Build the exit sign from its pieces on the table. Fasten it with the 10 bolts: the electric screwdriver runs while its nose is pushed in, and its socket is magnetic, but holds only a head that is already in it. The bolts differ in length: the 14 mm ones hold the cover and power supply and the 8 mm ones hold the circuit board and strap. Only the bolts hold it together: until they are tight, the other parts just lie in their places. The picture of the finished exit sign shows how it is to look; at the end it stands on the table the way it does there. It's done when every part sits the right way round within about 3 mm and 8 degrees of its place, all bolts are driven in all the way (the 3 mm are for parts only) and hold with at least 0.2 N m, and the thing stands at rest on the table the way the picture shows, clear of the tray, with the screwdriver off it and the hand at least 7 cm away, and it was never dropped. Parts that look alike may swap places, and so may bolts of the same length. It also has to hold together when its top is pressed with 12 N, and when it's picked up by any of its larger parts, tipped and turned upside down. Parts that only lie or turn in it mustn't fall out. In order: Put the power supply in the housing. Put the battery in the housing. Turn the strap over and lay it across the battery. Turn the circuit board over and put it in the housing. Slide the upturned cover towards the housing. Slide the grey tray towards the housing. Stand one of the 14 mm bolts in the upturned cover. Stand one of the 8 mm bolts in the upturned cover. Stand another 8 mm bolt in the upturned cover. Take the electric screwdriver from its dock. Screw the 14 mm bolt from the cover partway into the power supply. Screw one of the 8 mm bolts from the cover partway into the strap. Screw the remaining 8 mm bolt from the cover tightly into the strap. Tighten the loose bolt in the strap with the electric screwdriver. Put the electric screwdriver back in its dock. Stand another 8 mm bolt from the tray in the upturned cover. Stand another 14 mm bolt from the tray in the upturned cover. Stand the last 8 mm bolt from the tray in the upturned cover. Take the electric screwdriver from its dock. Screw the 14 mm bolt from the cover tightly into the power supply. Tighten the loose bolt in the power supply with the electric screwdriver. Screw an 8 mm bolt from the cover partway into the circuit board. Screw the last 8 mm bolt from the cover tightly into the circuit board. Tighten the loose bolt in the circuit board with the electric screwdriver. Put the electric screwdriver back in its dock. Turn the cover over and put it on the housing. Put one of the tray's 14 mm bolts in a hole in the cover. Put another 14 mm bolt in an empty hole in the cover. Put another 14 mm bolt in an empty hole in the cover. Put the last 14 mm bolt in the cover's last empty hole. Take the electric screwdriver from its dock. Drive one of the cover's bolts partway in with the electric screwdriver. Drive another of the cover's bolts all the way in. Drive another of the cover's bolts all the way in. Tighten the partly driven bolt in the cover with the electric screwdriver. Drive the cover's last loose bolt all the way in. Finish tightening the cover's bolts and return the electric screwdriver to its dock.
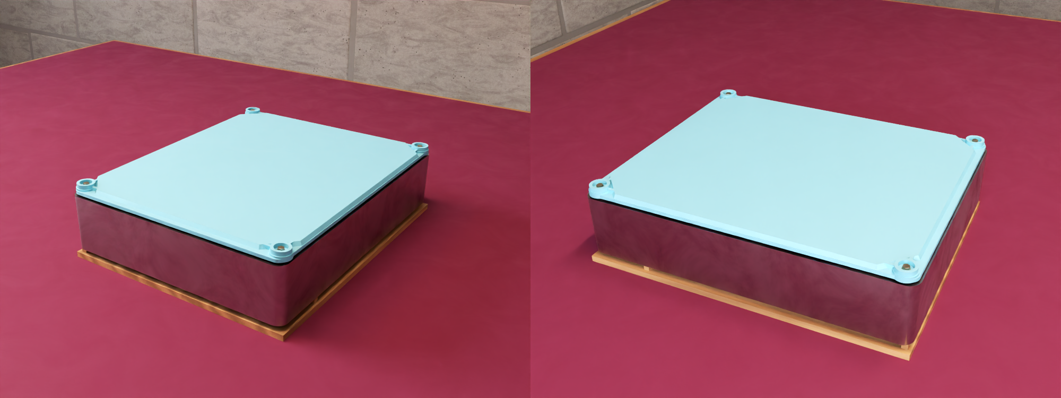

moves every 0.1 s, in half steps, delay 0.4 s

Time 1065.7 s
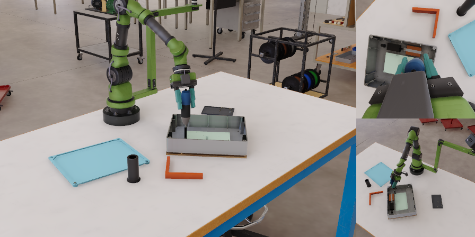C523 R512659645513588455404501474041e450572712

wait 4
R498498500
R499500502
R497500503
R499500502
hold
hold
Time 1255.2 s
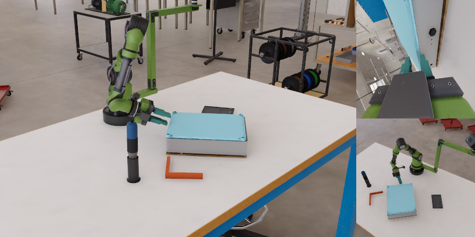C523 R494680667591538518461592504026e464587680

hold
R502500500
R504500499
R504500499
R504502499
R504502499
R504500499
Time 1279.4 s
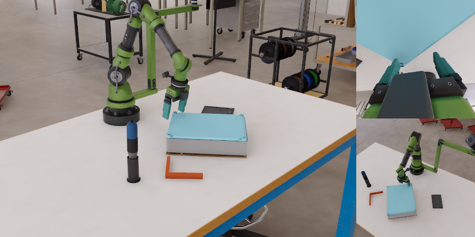C523 R497678673481597512447500415090e465575711

R484530483501476506500
R496534493500490502500
R505524497
R506512499
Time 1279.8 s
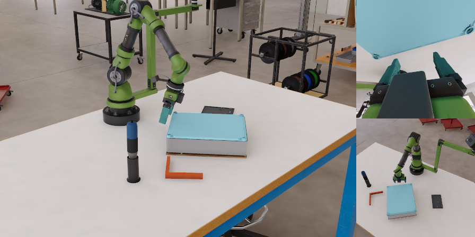C523 R489679665471596504486500401090e466576709

R504504499498500500500
hold
hold
hold
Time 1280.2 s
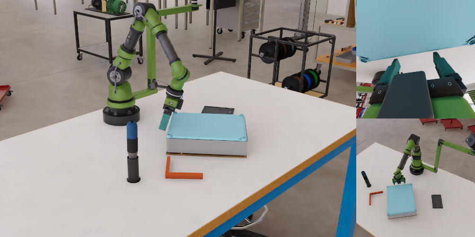C523 R489685664470595503491500400090e470578707

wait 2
R502500500
R504500501
hold
R504498501
R504498499
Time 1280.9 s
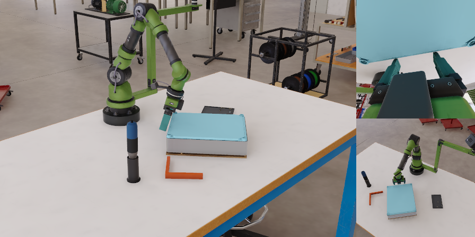C523 R490685664470595502491499400090e470578707

R504500499
Re507502504
R504500499
hold
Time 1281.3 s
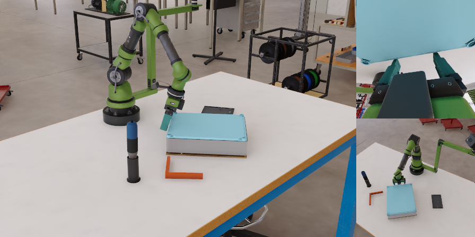C523 R491684664470595502491499400090e470578707

hold
hold
R502500500
hold
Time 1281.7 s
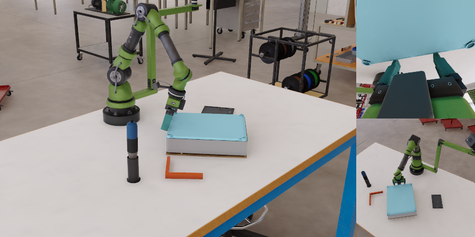C523 R491684663470595502491499400090e472579708

R502500500
R502500500
R504500499
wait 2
R504502499
R506500499
R506500501
hold
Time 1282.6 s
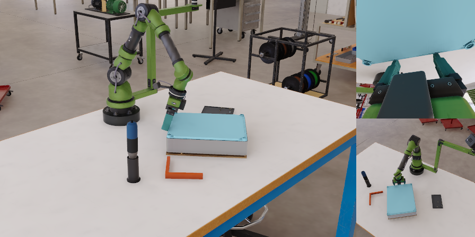C523 R492684663469595502491500400090e472579707

R500500500500500500500
hold
hold
hold
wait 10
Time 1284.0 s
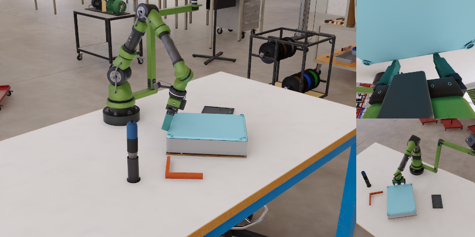C523 R492684663469595502491500400090e472579707

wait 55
R498498500500500498500
R492490502
R490472500500500500460
R492448500500500500460
R506438509496508499460
R537448526485522497500
R565466540475536498460
R578486551470544497460
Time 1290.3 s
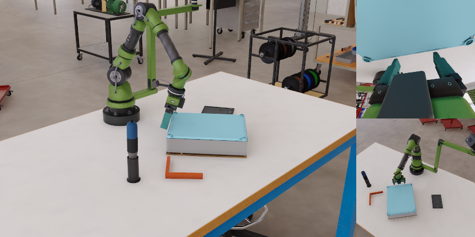C523 R490680663470595502491500400090e467576709

R585498554468548495460
R589502555466548496500
R589500555468548495500
R584500560469550491500
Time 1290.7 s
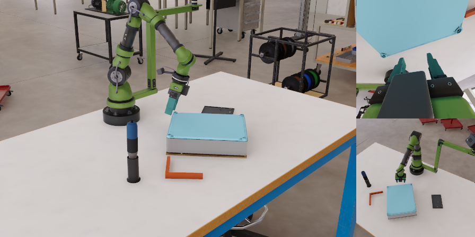C523 R500670670472596495472487405044e465575715

R577500566469548489500e538520528
R571500574470546487500e531518517
R564500579473546482500e523514511
R558500587474544477500e519512512
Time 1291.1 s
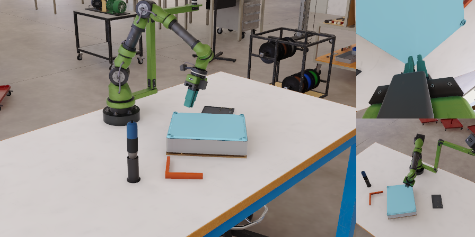C523 R519670682471594482441467427011e475579722

R551500593476540475500e518512514
R548500598476538475500e520514516
R544500597477538473500e525520517
R543504595477538473500e529524520
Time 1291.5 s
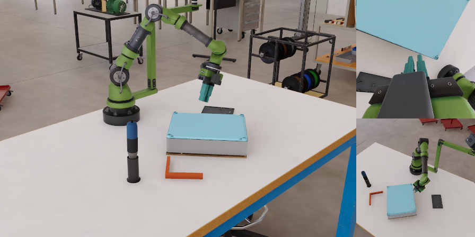C523 R534670698473592471416463460011e481583725

R541506595477538473500e539534524
R541506595477538473500e544542531
R537520586479534474500e548550530
R528550567483526479500e552558518
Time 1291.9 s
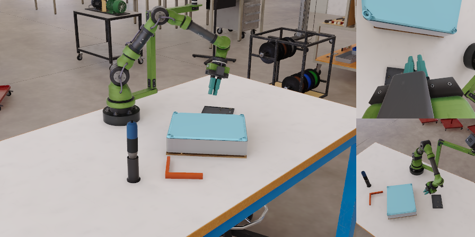C523 R544670719481590461403476491011e486587729

R516576541489516488500e550560502
R508586517497508495500e543552490
R503576503
R500556498
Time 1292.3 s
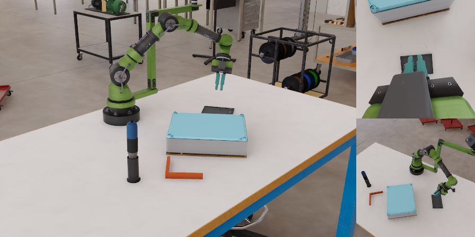C523 R553674739486586451402496519011e497598735

R500534498
R500514498
R500502500
hold
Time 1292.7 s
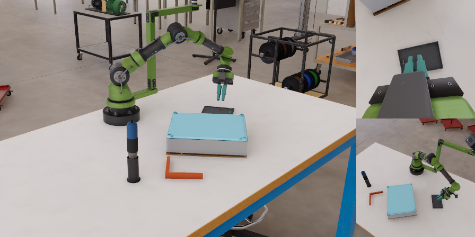C523 R554690743487585449403500525011e504607734

hold
hold
hold
hold
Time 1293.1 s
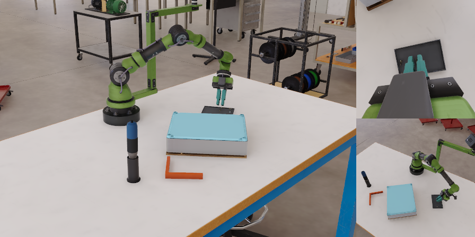C523 R554693742487585449403500525011e504608734

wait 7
R500502500
R500510500
R500518500
R500522500
R500520500
R500512500
hold
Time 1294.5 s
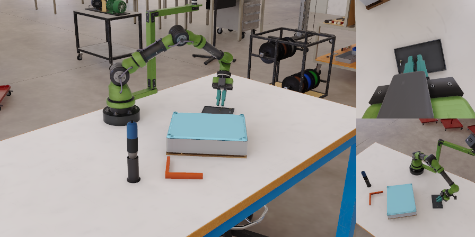C523 R554695742487585449403500525011e505609734

hold
hold
hold
hold
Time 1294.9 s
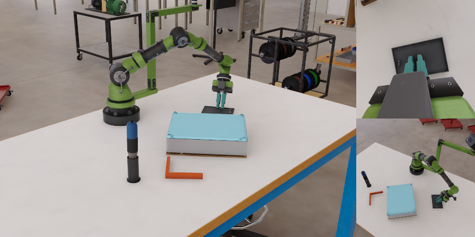C523 R554698742487585449403500525011e506610734

R500502500
R500506500
R500508500
R500508500
R500510500
R500510500
R500500500
hold
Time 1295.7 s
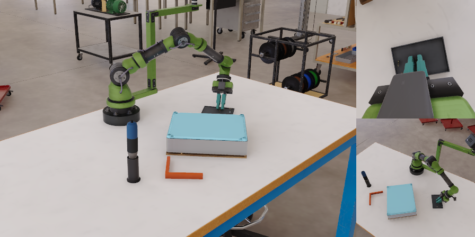C523 R554699742487585449403500525011e506611734

hold
hold
hold
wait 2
R500500500500500500497
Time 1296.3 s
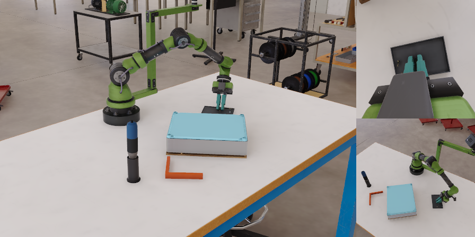C523 R554699742487585449403500525011e506611734

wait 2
R500500498500500500507
R500500498500500500497
R500500500
hold
R500500500500500500497
hold
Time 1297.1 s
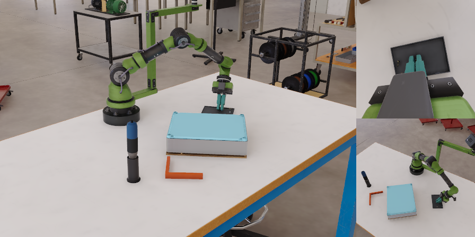C523 R554699742487585449403500525007e506611734

hold
hold
hold
hold
